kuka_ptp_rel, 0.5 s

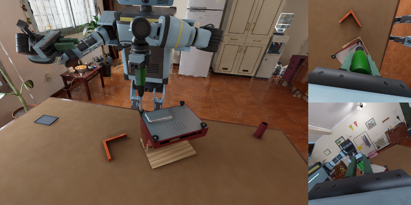R joints 70 33 -32 76 -43 69 -42, 549 -141 521, 2 99 10, 94 2 -34, 18. L joints 106 23 -84 90 -85 98 -32, 472 87 369, 1 0 -100, -99 17 -1, 38. Torso joints 509. Base. Camera 1050 252 649, -82 -15 -55, -20 98 3

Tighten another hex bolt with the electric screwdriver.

L: GRIP(0.0)
